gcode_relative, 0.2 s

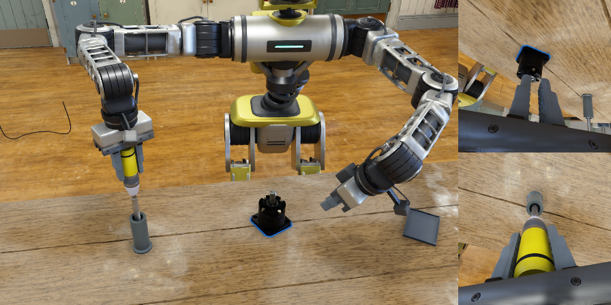R 451 -383 997, -1 0 -100, 58 -81 0, 34. L 485 49 921, -42 -40 -81, 70 -71 -1, 12. Base. Camera 1177 -194 1535, -82 3 -57, 3 100 0

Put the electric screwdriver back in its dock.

T1 G91 G1 X0.3 Y0.2 Z-30.3 A0.0 B0.0 C0.0 S24.4
